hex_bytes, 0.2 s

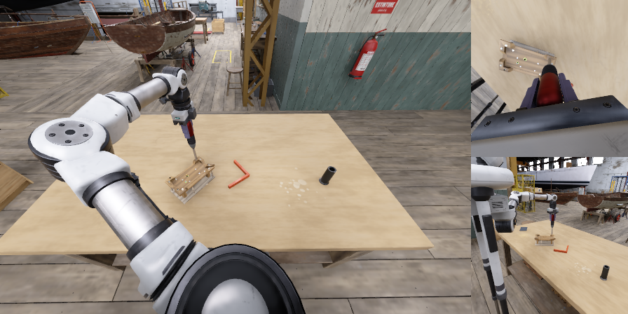R -202 418 552, 0 100 0, 15 0 99, 36. Base. Head 0 46. Camera 679, 0 72 69, 100 0 0

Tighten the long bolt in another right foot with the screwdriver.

800800804800800800FFF800800800800800
